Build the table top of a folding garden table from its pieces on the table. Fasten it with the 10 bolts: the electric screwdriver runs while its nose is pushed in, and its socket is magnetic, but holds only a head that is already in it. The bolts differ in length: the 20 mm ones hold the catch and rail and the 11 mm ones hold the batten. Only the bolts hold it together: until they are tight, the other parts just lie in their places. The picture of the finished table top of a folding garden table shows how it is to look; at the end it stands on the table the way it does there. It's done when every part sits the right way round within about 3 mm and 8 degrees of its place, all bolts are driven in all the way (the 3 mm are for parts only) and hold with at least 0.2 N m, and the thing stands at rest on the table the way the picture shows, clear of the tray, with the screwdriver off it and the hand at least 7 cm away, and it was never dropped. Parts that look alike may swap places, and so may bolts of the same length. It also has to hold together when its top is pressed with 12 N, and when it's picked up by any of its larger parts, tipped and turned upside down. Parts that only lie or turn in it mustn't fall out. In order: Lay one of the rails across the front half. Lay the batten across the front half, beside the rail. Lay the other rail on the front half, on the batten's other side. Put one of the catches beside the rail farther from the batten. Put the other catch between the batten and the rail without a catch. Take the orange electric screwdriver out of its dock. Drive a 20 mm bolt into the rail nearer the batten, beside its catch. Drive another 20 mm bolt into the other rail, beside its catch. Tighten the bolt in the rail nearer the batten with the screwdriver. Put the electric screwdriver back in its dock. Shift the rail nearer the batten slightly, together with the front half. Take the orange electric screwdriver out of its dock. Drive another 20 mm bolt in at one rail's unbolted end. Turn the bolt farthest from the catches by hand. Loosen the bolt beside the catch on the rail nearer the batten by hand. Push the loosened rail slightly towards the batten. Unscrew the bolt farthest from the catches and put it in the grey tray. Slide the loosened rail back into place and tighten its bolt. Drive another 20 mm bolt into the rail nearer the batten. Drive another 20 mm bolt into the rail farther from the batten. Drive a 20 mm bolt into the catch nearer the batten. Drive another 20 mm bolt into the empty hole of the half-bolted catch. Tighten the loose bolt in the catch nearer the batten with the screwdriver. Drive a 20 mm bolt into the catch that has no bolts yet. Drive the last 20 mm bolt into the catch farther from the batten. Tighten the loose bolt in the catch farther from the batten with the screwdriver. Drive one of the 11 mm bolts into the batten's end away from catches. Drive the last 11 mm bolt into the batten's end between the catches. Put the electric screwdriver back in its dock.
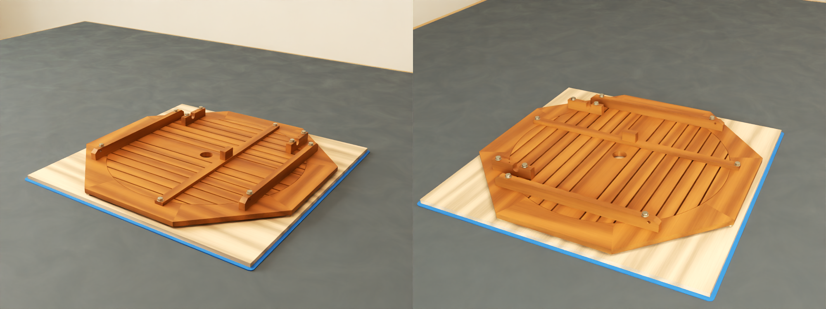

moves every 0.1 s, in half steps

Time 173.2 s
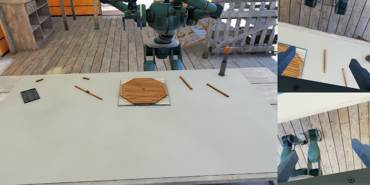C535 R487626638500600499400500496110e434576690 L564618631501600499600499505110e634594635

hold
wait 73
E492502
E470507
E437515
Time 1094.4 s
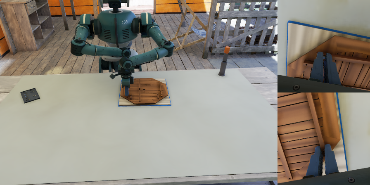C535 R476698568501599485400500496007e406626557 L478695529501600500502500600004e543635568

R508504498502500498500 L502548502504502498500
R510504498 L504548502504504498500
L504548502502506500500
R504500496 L504548502502506500500
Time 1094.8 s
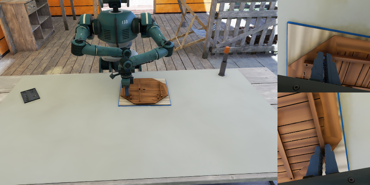C535 R477698568501599486400500497007e407627557 L478695529501600500505500600004e544635568

R502494496
R502488496502500500500
hold
R500490496
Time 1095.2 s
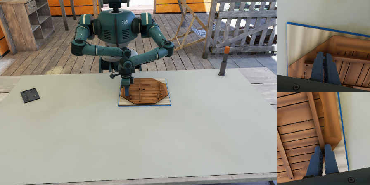C535 R477698568501599486400500497007e407626557 L478695529501600500506500600004e544635568

R494490496 L504548502502498498500
R490490496500500502500 L504548502502494498500
R486490497 L504548502502492498500
R488490497 L504548502502492500500
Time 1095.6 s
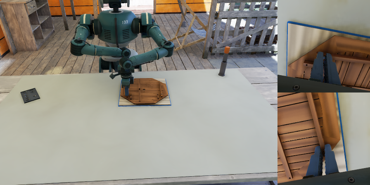C535 R476698568501599486400501496007e406626557 L478695529501600500503500600004e543635568

L504548502502492500500
R492494498 L506548502502492498500
R496500496500502502500
R498504496
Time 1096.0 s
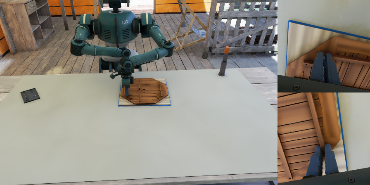C535 R476698568501599486400501496007e406626557 L478695529500600500500500600004e544635568

R498504496 L504548502
R502504496 L504548502504498498500
R508504496502502500500 L504548502504502498500
R510504496502500498500 L504548502504504498500
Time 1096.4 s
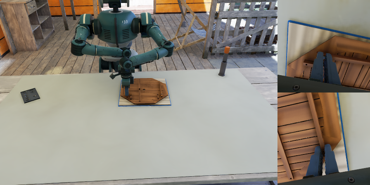C535 R477698568501599486400500497007e407626557 L478695529500600500501500600004e544635568

L504548502502506498500
R504500496 L504548502502506498500
R502494498
R502488498500500500500
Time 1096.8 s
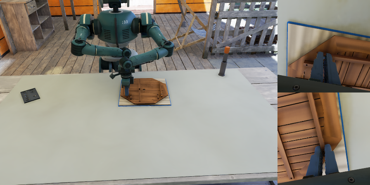C535 R477698568501599486400501496007e407627557 L478695529501600500504500600004e544635568

hold
R500490498
R494490496 L504548502502498498500
R490490496500500502500 L504548502502494498500
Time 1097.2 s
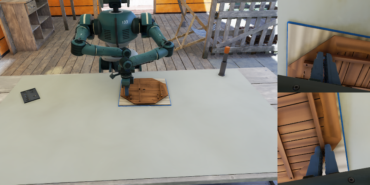C535 R477698568501599486400501496007e406626557 L478695529501600500503500600004e543635568

R486490495 L504548502502492498500
R488492495 L504548502502492500500
L504546502502492500500
L504546502504492498500
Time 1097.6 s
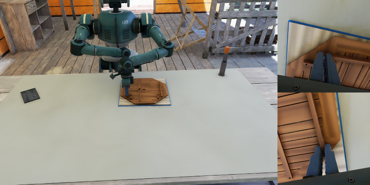C535 R476698568501599486400501496007e405626557 L478695529500600500499500600004e544635568

hold
hold
hold
hold
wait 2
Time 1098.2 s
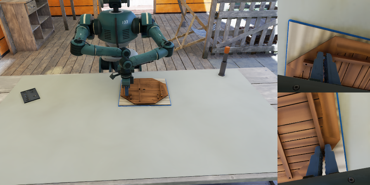C535 R476698568502599486400501496007e405626557 L478695529501600500498500600004e543635568

hold
hold
hold
hold
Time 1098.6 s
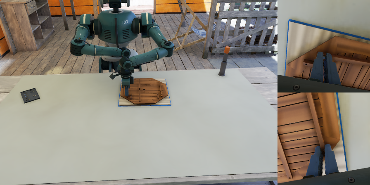C535 R476698568502599486400501496007e405626557 L478695529501600500498500600004e543635568

hold
hold
hold
hold
hold
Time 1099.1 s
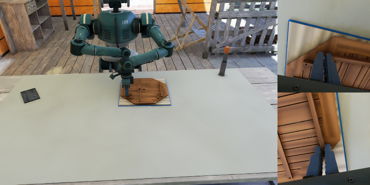C535 R476698568502599486400501496007e405626557 L478695529501600500498500600004e543635568

R496500496
R500506498500502502500
R500506498
R502506498
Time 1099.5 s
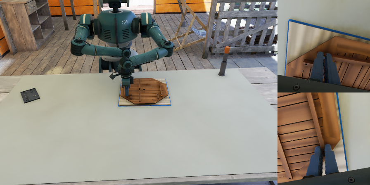C535 R476698568501599486400500496007e406626557 L478695529501600500498500600004e543635568

R506506498 L504546502502502500500
R512506499502500498500 L504546502502504500500
L502548502502506498500
R506504498 L502548502502506498500
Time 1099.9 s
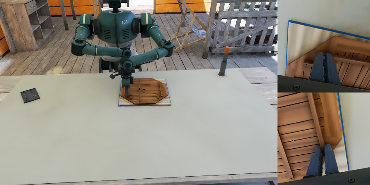C535 R477698568501599486400500497007e407626557 L478695529501600500501500600004e543635568

R504496496
R504490496
hold
R502490496500500500500
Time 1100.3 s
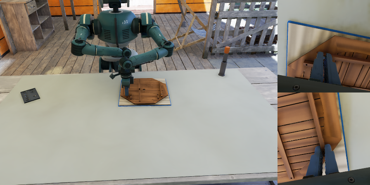C535 R477698568501599486400500496007e407626557 L478695529501600500502500600004e543635568

R498490496 L504548502504498500500
R494490498 L504548502504496500500
R490492498500500502500 L504548502502494500500
R488492497 L504548502502492500500
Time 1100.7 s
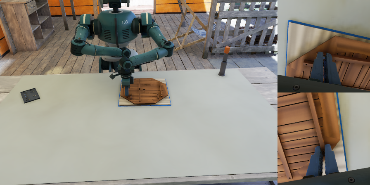C535 R476698568501599486400500495007e406626557 L478695529501600500500500600004e543635568

R490492498 L504548502502492500500
L504548502502492498500
R496498498
R500504498500502500500
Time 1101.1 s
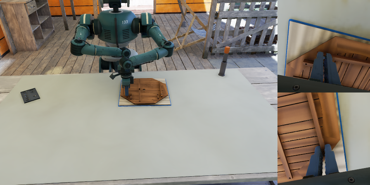C535 R476698568501599486400500496007e406626557 L478695529501600500497500600004e543635568

R502504498
R502504498
R506504498 L504546502504500500500
R510504498 L504546502504504500500
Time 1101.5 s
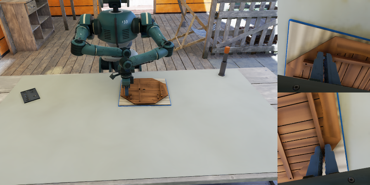C535 R477698568501599486400500497007e406626557 L478695529501600500498500600004e543635568

R510504498502500498500 L504546502502506498500
R506502498 L504546502502506498500
R504496498502498498500
R502490498
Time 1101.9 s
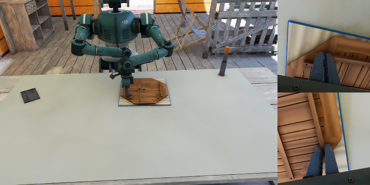C535 R477698568501599486400500497007e407626557 L478695529501600500500500600004e543635568

R502488498
hold
R498490498500500500500 L506546502502498500500
R492490498500500502500 L506546502502494500500
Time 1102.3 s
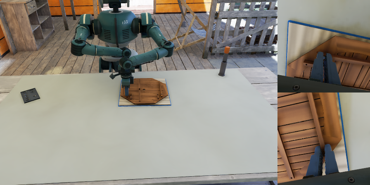C535 R477698568501599486400501496007e406626557 L478695529501600500500500600004e544635568

R486490497 L506546502502492500500
R486490497 L506546502502492498500
R488490497500502504500 L506546502504492498500
R490492498 L506548502504492498500
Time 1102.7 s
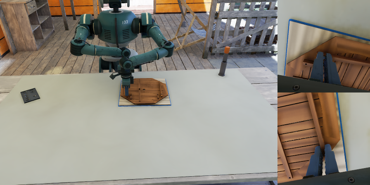C535 R476698568501599486400501495007e405626557 L478695529500600500496500600004e543635568

R496498498500502502500
R500504498
R500504498 L504548500502496498500
R500504498
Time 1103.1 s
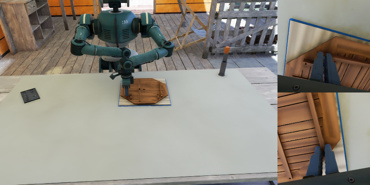C535 R476698568501599486400500496007e406626557 L478695529500600500495500600004e543635568

R506504498502502500500 L504548502502500498500
R510504498502500498500 L504548502502504498500
R510504498 L504548502502506498500
L504548502502506498500
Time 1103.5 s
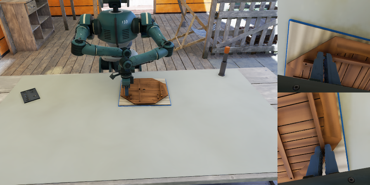C535 R477698568501599486400500497007e407626557 L478695529501600500498500600004e544635568

R504496498
R504490498502500500500
hold
R502490498
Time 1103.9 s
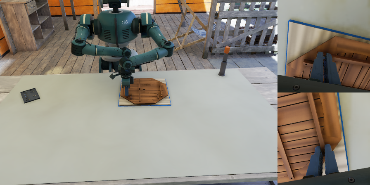C535 R477698568500599486400500497007e407626557 L478695529501600500499500600004e544635568

R498490498 L504546502502498498500
R494490498 L504546502502496498500
R488492497500500502500 L504546502502492498500
R488492497 L504546502502492500500
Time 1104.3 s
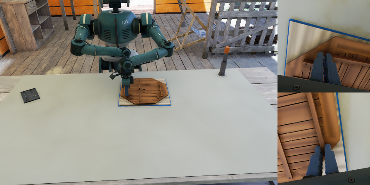C535 R476698568501599486400500496007e406626557 L478695529501600500496500600004e543635568

R490492498 L504546502504492500500
L504546502504492500500
L504546502502494498500
hold
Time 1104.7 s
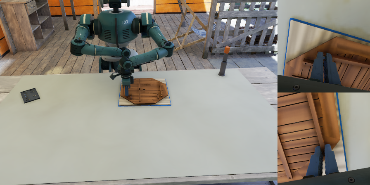C535 R476698568501599486400501496007e405626557 L478695529500600500493500600004e543635568

hold
hold
hold
hold
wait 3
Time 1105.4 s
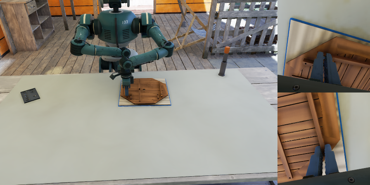C535 R476698568501599486400501496007e405626557 L478695529500600500493500600004e543635568

hold
hold
hold
hold
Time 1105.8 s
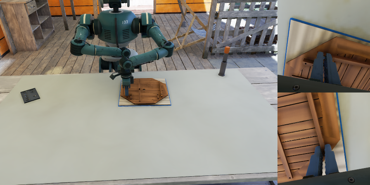C535 R476698568501599486400501496007e405626557 L478695529500600500493500600004e543635568

R492494498
R496500498
R500506498500502502500
R502506498
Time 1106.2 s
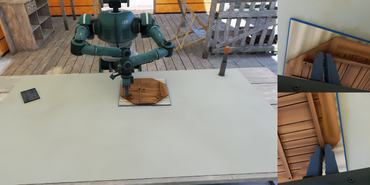C535 R476698568501599485400500496007e406626557 L478695529501600500493500600004e543635568

R502506498502500500500
R506506498502500498500 L502546502502500498500
R512506499 L502546502502504498500
L504546502504506498500
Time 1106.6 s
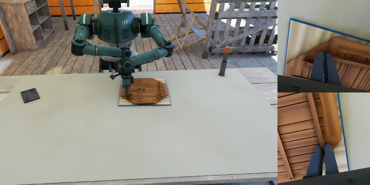C535 R477698568501599485400500497007e407626557 L478695529501600500495500600004e543635568

L504548502504506498500
R506498498
R504492498 L504548502502502500500
R504490498
